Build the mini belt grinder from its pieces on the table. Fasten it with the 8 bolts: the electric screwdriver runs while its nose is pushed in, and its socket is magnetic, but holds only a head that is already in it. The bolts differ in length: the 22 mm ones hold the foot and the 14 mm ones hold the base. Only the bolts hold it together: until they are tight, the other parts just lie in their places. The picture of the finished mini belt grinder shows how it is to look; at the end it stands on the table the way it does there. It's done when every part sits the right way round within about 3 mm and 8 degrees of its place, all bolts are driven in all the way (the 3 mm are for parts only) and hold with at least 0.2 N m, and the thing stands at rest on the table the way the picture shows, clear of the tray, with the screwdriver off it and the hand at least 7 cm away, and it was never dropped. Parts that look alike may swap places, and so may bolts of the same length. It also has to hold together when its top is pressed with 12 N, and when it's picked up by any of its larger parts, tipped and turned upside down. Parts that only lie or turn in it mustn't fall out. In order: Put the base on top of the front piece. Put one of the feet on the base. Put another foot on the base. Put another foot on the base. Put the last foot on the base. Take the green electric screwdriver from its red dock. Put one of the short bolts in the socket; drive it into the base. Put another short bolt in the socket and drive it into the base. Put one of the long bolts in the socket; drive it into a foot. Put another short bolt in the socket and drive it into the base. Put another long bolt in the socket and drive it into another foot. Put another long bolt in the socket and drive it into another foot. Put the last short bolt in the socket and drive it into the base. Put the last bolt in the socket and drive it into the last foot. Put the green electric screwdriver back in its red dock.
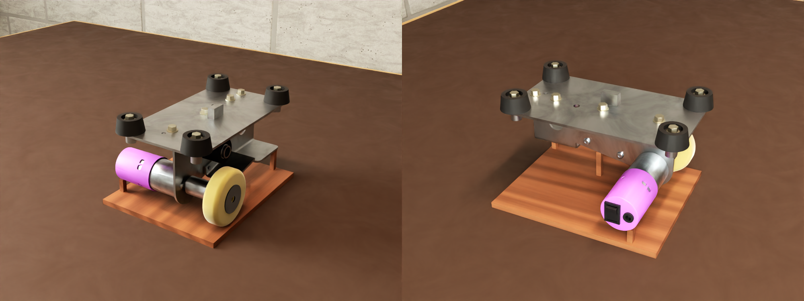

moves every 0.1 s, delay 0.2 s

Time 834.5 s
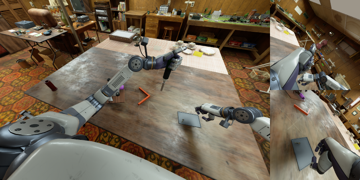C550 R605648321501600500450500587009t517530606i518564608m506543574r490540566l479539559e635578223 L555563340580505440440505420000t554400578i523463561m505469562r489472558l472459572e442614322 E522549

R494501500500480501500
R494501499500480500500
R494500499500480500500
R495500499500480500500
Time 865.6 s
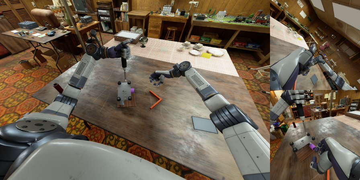C550 R528621369446576462439496579007t517531606i518563608m507544574r490540566l479539560e587587289 L494568373580505440439504421000t554400578i523463561m505469562r489472558l472459572e409606317 E522549

R483503508513490489500 L480514510
R483505507513491489500e487489508 L487516505e496500497
R482504508512491489500 L494515501
R482503507512491489500e487486508 L498511500
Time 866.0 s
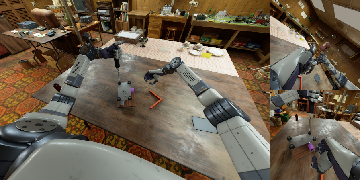C550 R521624372465589471428494569007t517531606i518563608m507544574r490540566l479539560e581583293 L482573380580505440439504421000t554400578i523463561m505469562r488472558l472459572e408605317 E522549

R482503507512491489500e488485508 L500506499
R484503507512492490500e490485507
R486504506511492491500
R488503506509493492500
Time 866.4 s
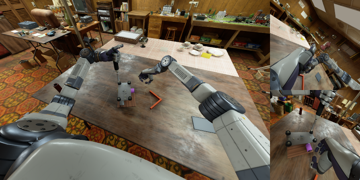C550 R515626376483597483419496558007t517531606i518563608m507544574r490540566l479539560e575578297 L480578380579505439439504421000t554400578i523463561m505469562r488472558l472459572e408606315 E522549

R490503505507495493500
R492503504506496494500
R494503502505496496500
R496501501504497497500
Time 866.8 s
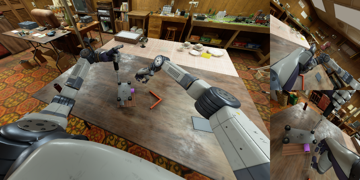C550 R510628379496600495413499549007t517531606i518563608m507544574r490540566l479539560e570575299 L480579380579505439439504421000t554400578i523463561m505469562r488472558l472459572e408606315 E522549

hold
hold
hold
hold
